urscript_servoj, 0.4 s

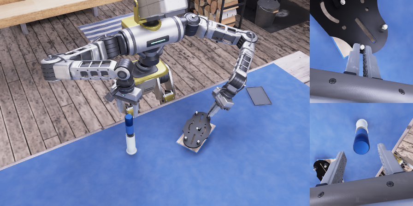R joints 115 68 -99 119 -75 98 107, 361 -277 1013, 0 0 -100, -82 -57 0, 58. L joints 69 53 -85 106 100 -67 -56, 391 139 833, -14 -46 -88, -98 21 4, 8. Torso joints 371. Base. Camera 1171 -601 1854, -65 36 -68, 48 88 0
servoj([2.0095, 1.1835, -1.7292, 2.0848, -1.3046, 1.7033, 1.8702]) # right
rq_move(120) # right
servoj([1.2082, 0.9327, -1.4755, 1.8456, 1.7484, -1.1683, -0.9808]) # left
rq_move(236) # left
set_torso([0.371])
set_base([0.000, 0.000, 0.0000])

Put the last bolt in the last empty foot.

servoj([1.1950, 0.9283, -1.4794, 1.8360, 1.7401, -1.1579, -0.9890]) # left
rq_move(201) # left
set_base([0.000, 0.000, 0.0003])
